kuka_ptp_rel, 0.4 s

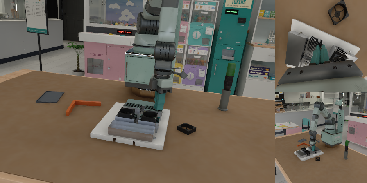R joints -23 45 -5 122 16 14 60, 376 94 81, 0 0 -100, 84 54 0, 6. Camera 1210 152 428, -93 -17 -33, -20 98 7

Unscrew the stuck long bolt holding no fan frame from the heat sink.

PTP_REL {A1 0.20, A2 -0.02, A3 0.22, A4 0.05, A5 -0.43, A6 -0.12, A7 -0.68}
GRIP(0.0)
